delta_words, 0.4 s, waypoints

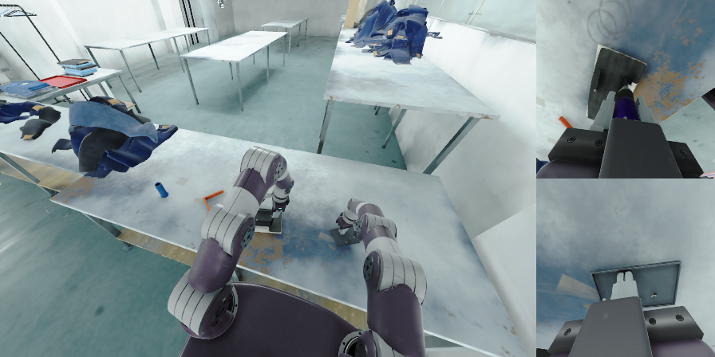R 392 874 468, 0 100 0, 97 0 24, 2. L 34 735 498, -13 99 7, 8 8 -99, 37. Base. Camera 889, 0 71 70, 100 0 0

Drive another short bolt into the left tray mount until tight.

R right 0 close 2 L right 20 down 3 near 10 tipaway 3 tipleft 7 close 37 B500500500
